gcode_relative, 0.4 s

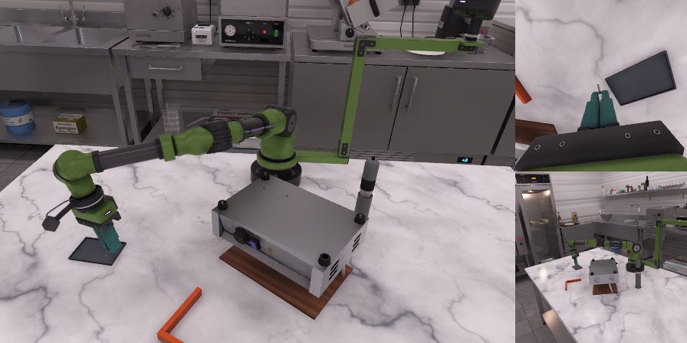R 410 -381 58, 1 20 -98, -43 -88 -19, 6. Camera 1017 -8 666, -85 -4 -53, -6 100 2

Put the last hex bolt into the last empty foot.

G91 G1 X40.8 Y76.7 Z26.4 A13.7 B2.9 C-12.0 S0.1
